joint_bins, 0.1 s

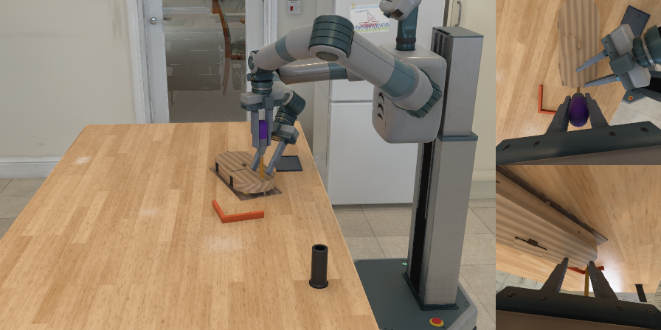R joints 82 19 -97 124 -142 63 -114, 540 124 839, 44 55 -71, -78 63 0, 50. L joints 127 33 -125 114 -65 67 6, 543 174 949, 1 -1 -100, -87 -50 0, 34. Torso joints 595. Base. Camera 646 1947 1562, -3 -93 -36, -100 4 -1

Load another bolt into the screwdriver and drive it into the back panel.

128 128 128 128 128 128 128 100 128 128 128 128 127 128 128 49 128 128 128 128
